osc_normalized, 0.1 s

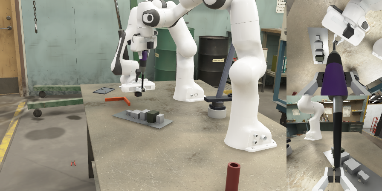R 387 -168 883, -17 98 0, 98 17 0, 3. L 386 -154 1078, 1 -1 -100, -75 -66 0, 37. Camera 793 1524 1346, -23 -93 -27, -97 23 1

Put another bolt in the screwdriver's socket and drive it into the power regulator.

[0.000, 0.000, 0.000, 0.000, 0.000, 0.000, 0.85, 0.001, 0.003, 0.005, 0.000, 0.000, 0.000, 1.00]
